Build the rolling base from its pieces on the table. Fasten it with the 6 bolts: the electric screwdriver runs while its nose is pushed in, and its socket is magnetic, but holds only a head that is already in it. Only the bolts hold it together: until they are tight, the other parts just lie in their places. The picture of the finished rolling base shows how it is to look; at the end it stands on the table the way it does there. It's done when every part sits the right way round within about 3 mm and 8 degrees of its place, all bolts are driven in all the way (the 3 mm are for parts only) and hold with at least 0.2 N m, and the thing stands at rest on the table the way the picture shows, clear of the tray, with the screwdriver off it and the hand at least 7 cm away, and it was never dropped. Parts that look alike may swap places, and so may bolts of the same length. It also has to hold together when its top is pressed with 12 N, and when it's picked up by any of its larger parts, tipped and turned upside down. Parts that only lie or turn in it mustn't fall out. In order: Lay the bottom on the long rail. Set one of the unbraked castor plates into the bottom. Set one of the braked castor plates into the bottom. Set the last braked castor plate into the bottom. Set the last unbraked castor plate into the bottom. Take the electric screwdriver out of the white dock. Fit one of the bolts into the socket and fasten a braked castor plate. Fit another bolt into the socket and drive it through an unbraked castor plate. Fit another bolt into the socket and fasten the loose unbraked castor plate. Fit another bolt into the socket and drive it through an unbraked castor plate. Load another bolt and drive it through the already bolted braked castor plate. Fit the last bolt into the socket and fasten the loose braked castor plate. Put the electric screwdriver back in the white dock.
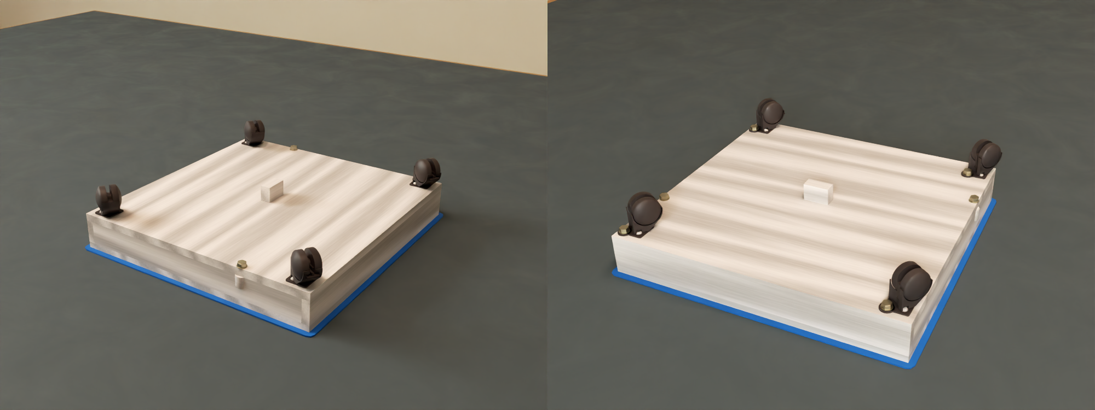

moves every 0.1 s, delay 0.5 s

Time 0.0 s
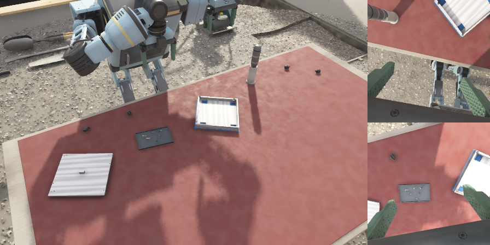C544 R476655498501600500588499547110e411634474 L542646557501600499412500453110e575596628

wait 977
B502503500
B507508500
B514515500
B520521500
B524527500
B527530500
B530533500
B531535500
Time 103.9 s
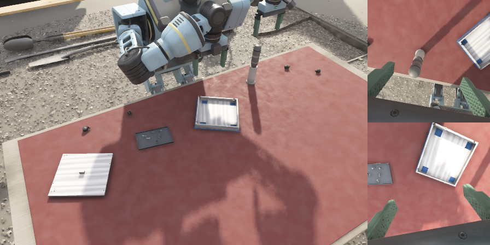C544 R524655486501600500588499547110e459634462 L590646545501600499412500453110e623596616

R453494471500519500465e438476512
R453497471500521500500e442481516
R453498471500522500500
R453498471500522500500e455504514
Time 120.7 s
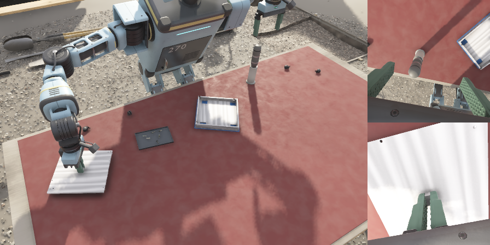C544 R405716416500600500502500400007e382647487 L590646545501600499412500453110e624597615

R545483529501485500500
R545486530501485499500
R545489530500485499500
R546491530500485500500
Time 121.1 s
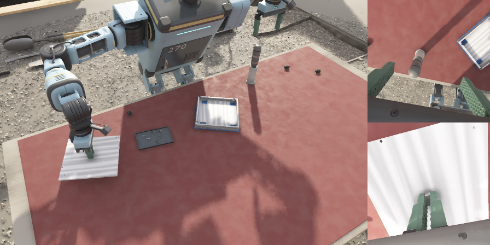C544 R417703424500600499512499401007e380645490 L590646545501600499412500453110e624597615

R546493530501485500500e514498485
R547494530501485499500
R547494530500485499500
R547495530500485500500
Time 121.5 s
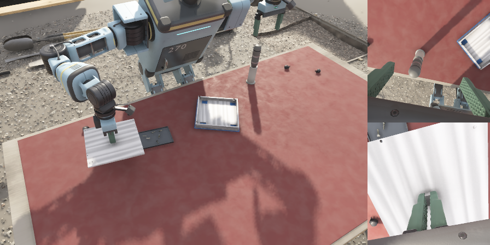C544 R436696436500600499534499406007e381644489 L590646545501600499412500453110e624597615

R546496530500485500500e529499477
R544498530500485500500 Le499500501
R543500530501485500500
R544501529501485499500
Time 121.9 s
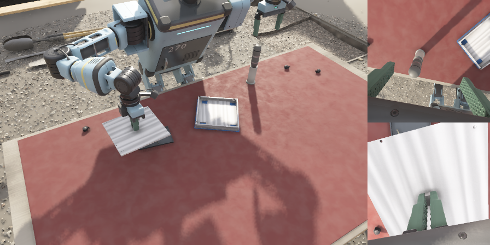C544 R456693448501600499554499416007e386644483 L590646545501600499412500453110e624596615

R546503530500485500500
R548502529500485500500
R548504529500485500500
R548506529500485499500
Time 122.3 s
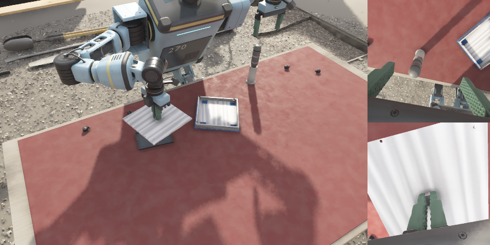C544 R476692461501600499571499430007e398644474 L590645545501600499412500453110e624597615

R547509530500485499500e554504491
R546510529500485499500
R546511528500485500500
R546513528500485500500
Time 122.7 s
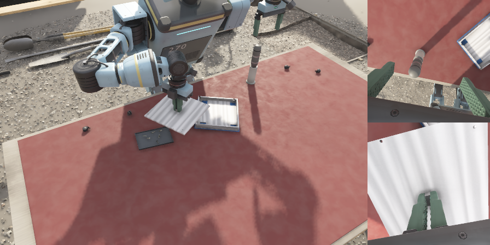C544 R496693473500600500585500448007e418645464 L590646545501600499412500453110e623596615

R544518528500486500500
R540520526500488499500
R532523521500492499500
R523525516500496499500
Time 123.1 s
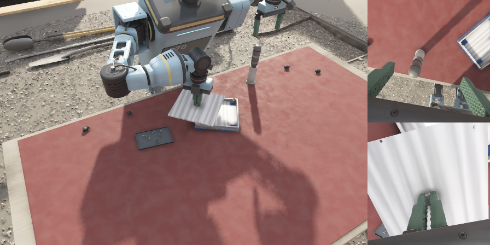C544 R516697485501600500595499468007e441647460 L590646545501600499412500453110e623597615

R512523508
R504518503e504506503
R500509500500500500500
hold
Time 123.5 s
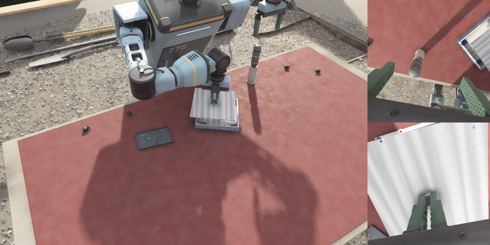C544 R535705497501600500599499487007e464652463 L590646545501600499412500453110e623597615

R500500500
hold
hold
hold
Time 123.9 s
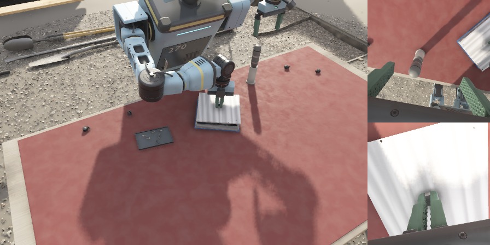C544 R539714500501600500599499489007e471657465 L590645545501600499412500453110e623597615

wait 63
R499500500
R498502499
R497503498501500501500
R498503499
hold
R500502500
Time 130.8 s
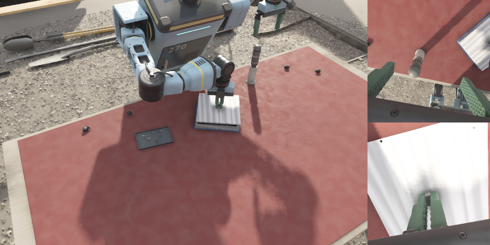C544 R539714500501600500599499489007e471657465 L590646545501600499412500453110e624597615

hold
hold
R499500500
hold
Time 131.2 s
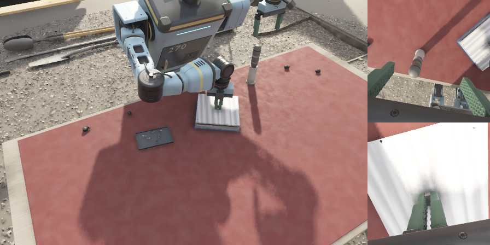C544 R539715499500600501599500489007e470657465 L590646545501600499412500453110e624597616

hold
R500500499
R501500499
R501500500
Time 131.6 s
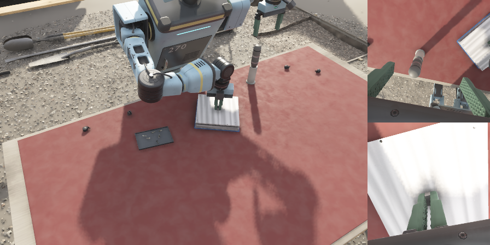C544 R539716499500600501599500489007e470658465 L590646545501600499412500453110e624597616

hold
hold
hold
hold
hold
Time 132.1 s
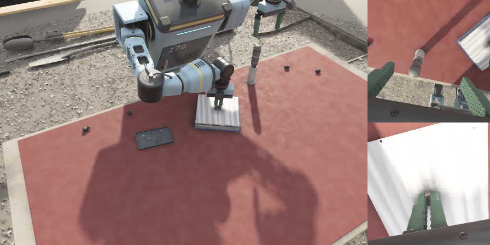C544 R539716499500600501599500489007e470658465 L590646545501600499412500453110e624597616

Re498511502
R499500500
R499500500
hold
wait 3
